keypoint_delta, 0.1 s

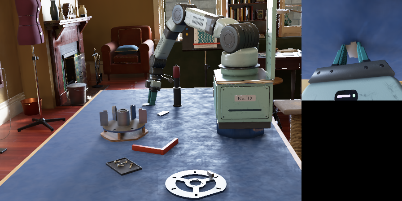R -23 513 1993, -20 98 -5, 25 0 -97, 33. Camera 528, -1 25 97, 100 5 0

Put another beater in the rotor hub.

R500500500508500469492500532
